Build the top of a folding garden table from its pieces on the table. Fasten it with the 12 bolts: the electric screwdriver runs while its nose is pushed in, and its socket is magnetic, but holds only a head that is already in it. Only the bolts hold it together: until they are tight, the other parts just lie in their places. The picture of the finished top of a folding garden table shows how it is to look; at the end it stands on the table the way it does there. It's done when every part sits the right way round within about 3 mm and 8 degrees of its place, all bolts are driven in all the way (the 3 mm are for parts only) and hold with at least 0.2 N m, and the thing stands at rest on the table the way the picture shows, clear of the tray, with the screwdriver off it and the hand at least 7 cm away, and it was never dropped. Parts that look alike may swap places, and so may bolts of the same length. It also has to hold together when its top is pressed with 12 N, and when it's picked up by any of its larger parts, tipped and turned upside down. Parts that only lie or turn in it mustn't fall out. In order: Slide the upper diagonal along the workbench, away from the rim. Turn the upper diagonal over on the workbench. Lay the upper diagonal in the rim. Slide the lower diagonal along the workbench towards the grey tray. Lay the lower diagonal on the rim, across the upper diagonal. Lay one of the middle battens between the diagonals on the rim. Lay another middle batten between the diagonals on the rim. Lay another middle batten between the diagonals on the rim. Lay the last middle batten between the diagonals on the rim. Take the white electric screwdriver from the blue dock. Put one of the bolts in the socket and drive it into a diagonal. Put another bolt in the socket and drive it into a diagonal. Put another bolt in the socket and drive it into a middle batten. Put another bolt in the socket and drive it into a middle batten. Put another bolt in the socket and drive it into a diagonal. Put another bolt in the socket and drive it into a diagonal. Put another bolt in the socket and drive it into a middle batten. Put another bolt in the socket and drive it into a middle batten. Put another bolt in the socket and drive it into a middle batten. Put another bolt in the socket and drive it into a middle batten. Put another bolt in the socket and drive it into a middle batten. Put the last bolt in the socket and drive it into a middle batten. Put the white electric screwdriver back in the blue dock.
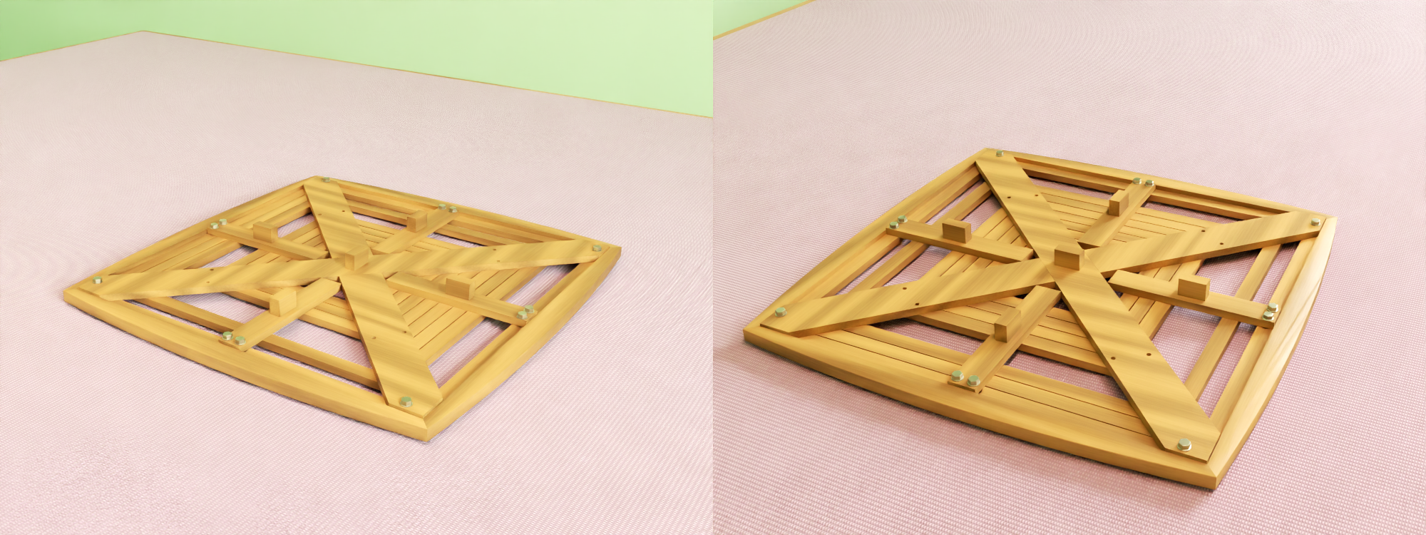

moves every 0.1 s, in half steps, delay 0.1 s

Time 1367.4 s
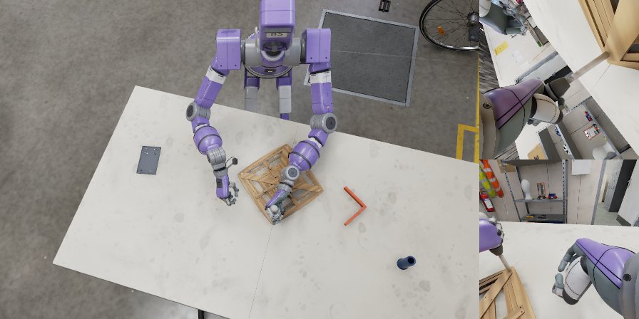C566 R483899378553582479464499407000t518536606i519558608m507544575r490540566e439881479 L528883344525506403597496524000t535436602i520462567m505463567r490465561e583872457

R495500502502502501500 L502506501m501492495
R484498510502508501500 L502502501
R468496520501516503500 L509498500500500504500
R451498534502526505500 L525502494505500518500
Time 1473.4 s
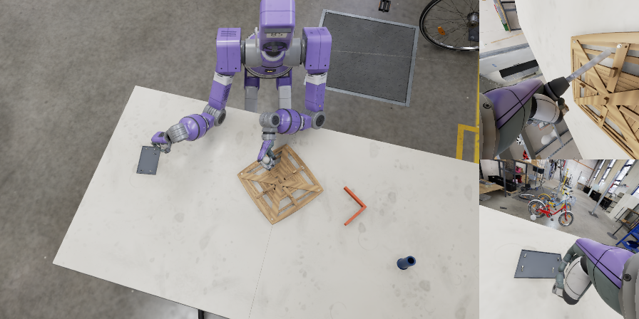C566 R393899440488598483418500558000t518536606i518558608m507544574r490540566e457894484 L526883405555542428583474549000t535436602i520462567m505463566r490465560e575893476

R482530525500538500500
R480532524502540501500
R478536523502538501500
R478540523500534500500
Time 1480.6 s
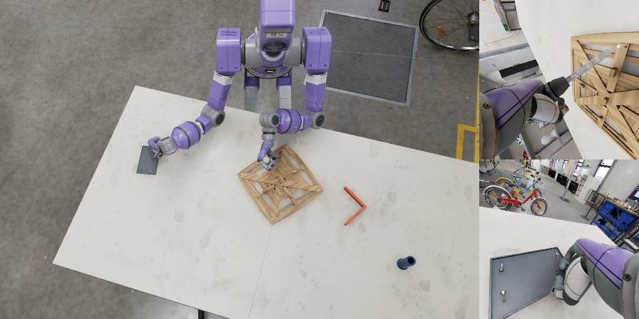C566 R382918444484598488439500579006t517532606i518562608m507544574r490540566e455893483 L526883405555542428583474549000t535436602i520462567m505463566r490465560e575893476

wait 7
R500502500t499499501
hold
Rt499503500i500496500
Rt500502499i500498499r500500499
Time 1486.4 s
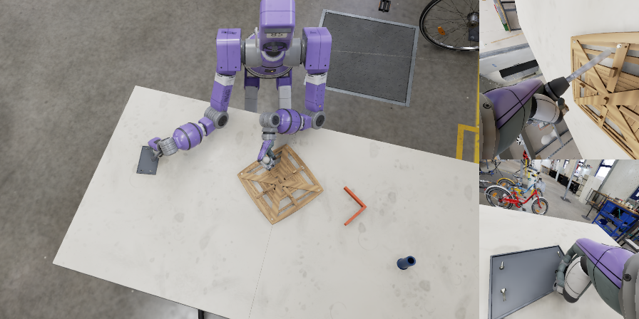C566 R382920444484598488439500579000t518541605i519554607m507545562r490544556e459893480 L526883405555542428583474549000t535436602i520462567m505463566r490465560e575894476

hold
Lm501492495
hold
hold
Lm500492494
hold
hold
hold
Lm499492494
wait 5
R499492497500498500500 L500492500499500502500
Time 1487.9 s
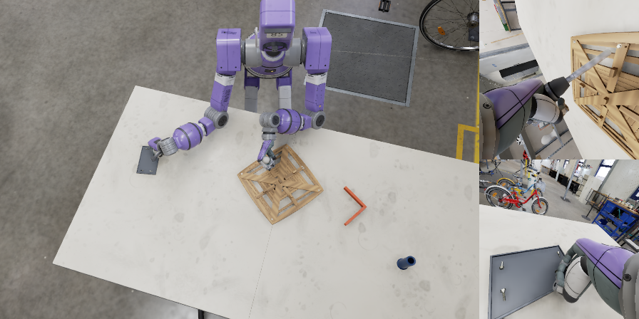C566 R382920444484598488439500579000t518541606i519554607m507545562r490544556e459893480 L526883405555542428583474549000t535436602i520462567m505462566r490465560e575894476

R502476492499494502500 L501484498498500504500
R510466478497484505500 L499480497497498507500
R521464466497474507500 L499480497492498512500r500493493
R529466458496466509500 L498478495488498516500m500492494e514496498
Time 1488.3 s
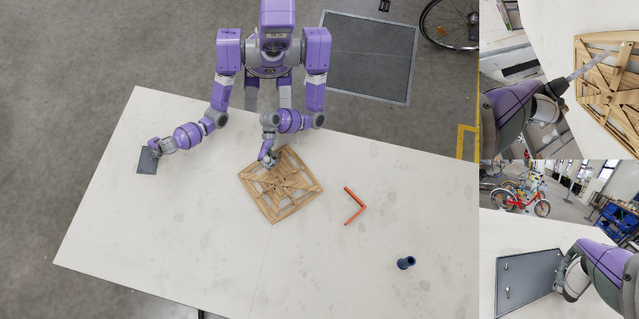C566 R383915441483597485433499574000t518541606i519554607m507545562r490544556e461893480 L526880405555542427584478550000t535436602i520462567m505462566r490465560e575893476

R530468456496464509500 L499476493485500517500e527490491
R528468456494462508500 L497476492485500517500
R527468453492462507500 L496478494486498520500
R527466453492462507500 L497478496486498520500e509504504
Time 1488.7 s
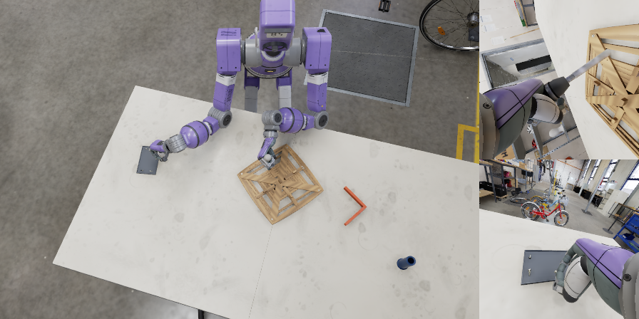C566 R389909433481596478418497557000t518541606i519554607m507545562r490544556e464895482 L526876403551540424585492552000t535436602i520462567m505463566r491465560e579892475

R529466452490462506500e498508513 L498476495484498519500e517496497
R529466452490464506500e478508523 L497476492485500517500e524490491
R527468453490464506500e459506529 L495476491486500520500
R528470456489462504500e456504528 L496478494486498520500e510500502
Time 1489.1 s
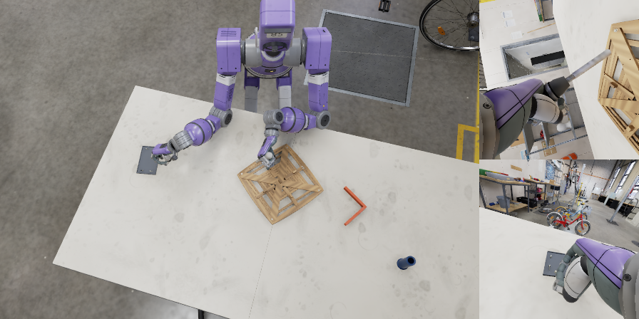C566 R395901421484593467405495530000t518541606i519554607m507545562r490544556e461896486 L525871401546538419584511553000t535436602i520462567m505463566r491465560e582892475

R529466458488462501500 L496478494486498520500
R527464457488462501500t500503499 L498476495486500520500i501492490
R526464455488462501500 L499476493486500520500r499493493
R524466454488462501500 L499476493484498519500
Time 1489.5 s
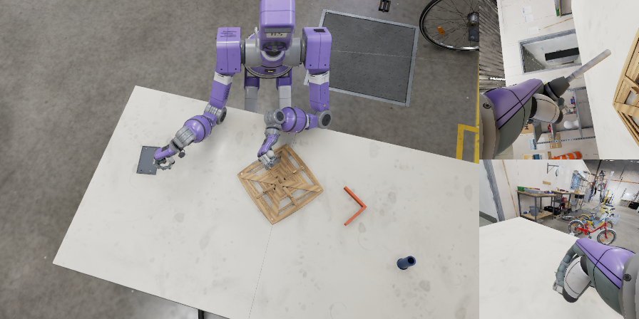C566 R401894412493590457400494504000t518541606i519554607m507545562r490544556e457896487 L524866400541536416581528551000t535436602i520462567m505463566r491465560e583893476

R524468454487462498500 L496476494486498520500
R524468454487462498500t500503498 L495476496487498518500
R524468454488462497500e469486494 L496476494487498518500
R527472457490462498500 L497476492486498520500e503500499
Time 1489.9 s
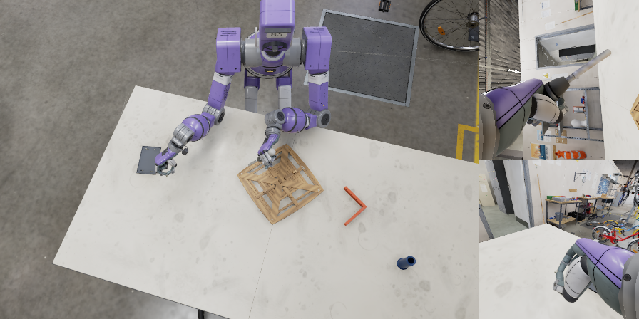C566 R407887401506586449403494477000t518541606i519554607m507545562r490544556e453894485 L523861399538532413575544549000t535436602i520462567m505463566r490465560e581894478

R531476464491464496500 L499478493486500520500e511492490
R542486478489464495500 L499478493487500518500
R550496493490462493500 L498480495489498519500e498500499
R556506504490462493500 L497482496490498517500
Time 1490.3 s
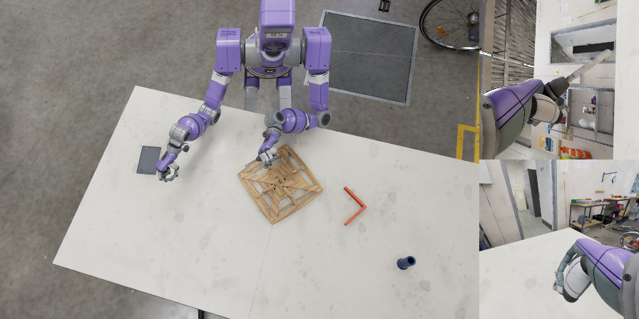C566 R416883395523582447412494453000t518541606i519554607m507545562r490544556e451893486 L523856397534528410568559544000t535436602i520462567m505463566r490465560e582894477

R556510507491462491500 L496486498492500512500
R558512508491462491500 L498492499495500506500
R556510509493462492500
R555510511494462490500
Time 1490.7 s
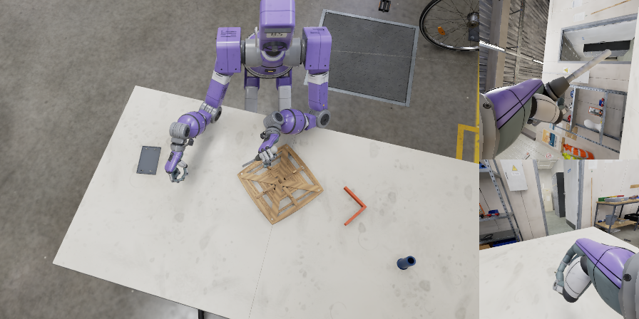C566 R428884396541577451428494431000t518541606i519554607m507545562r490544556e452896490 L522854396533526409563566541000t535436602i520462566m505463566r490465560e581894477

R557508510494462490500 L500500500
R560510509496462489500
R558510508496462489500
R558510508496462489500
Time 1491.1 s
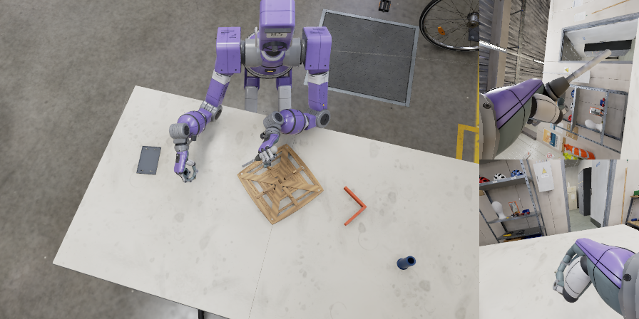C566 R439886398556573460446495416000t518541606i519553607m507545562r490544556e452897492 L522854396533526409563566541000t535436602i520462566m505463566r490465560e581894477

R559510506499464488500
R562510505499462488500
R562508505499462488500
R559510506499462488500
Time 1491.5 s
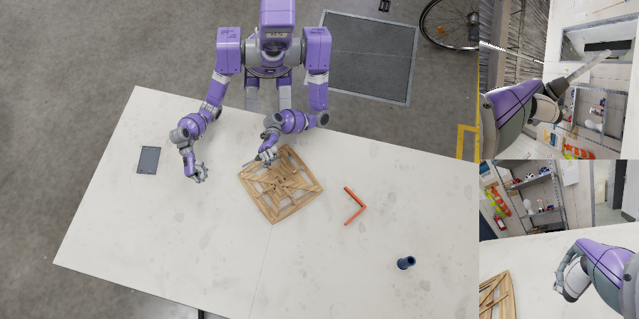C566 R454888400571567478474497404000t518541606i519553607m507545562r490544556e452897491 L522854396533526409563566541000t535436602i520462566m505463566r490465560e581894477

R559510506501462489500
R560512504502462490500
R558510503502464490500
R552510503502470490500t499502499
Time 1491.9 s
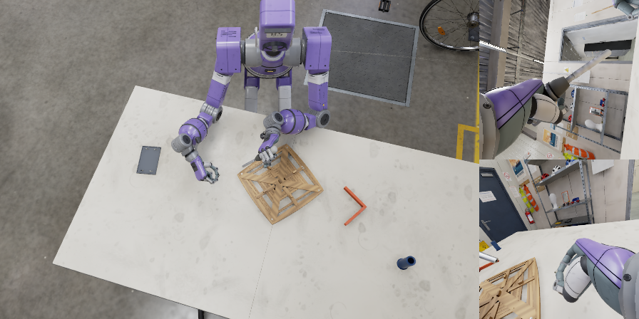C566 R466890402579562497497499400000t518541606i519553607m507545562r490544556e453895488 L522854396533526409563566541000t535436602i520462566m505463566r490465560e581894477

R541508502503476493500
R524506500502484496500 Lm501492494
hold
hold
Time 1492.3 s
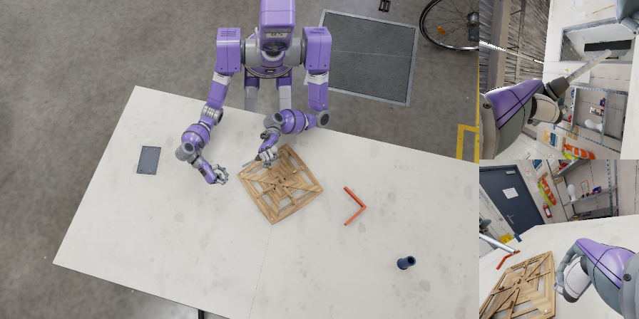C566 R474891403581557513516500401000t518541606i519553607m507545562r490544556e454893484 L522854396533526409563566541000t535436602i520462566m506463566r490465560e581894477

R499500502 Lm500492494
hold
hold
hold
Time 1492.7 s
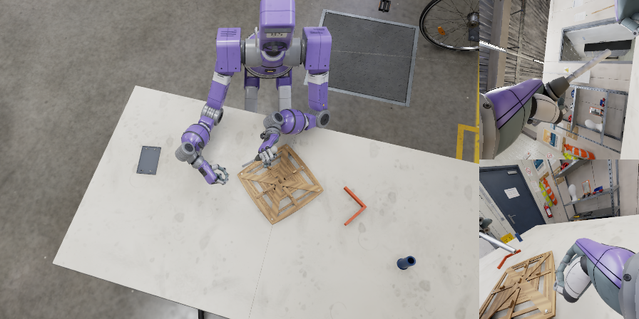C566 R474891403581557512515500401000t518541606i519553607m507545562r490544556e454894484 L522854396533526409563566541000t535436602i520462566m505463566r490465560e581894477

Lm499492494
hold
Lr500492494
Li500492491
hold
Ri501496497
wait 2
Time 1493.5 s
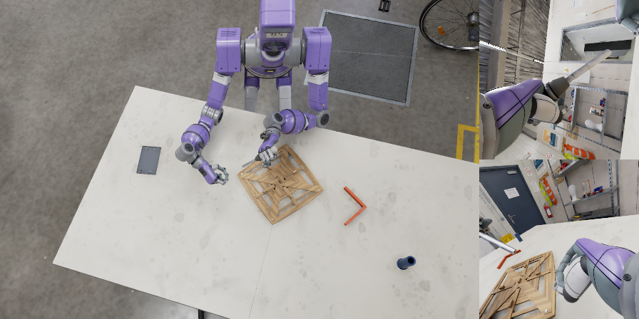C566 R474891403581557512515500401000t518541606i519553607m507545562r490544556e454894484 L522854396533526409563566541000t535436602i520462567m505463566r491465560e581894477

hold
Lr499493493
hold
Li501492490
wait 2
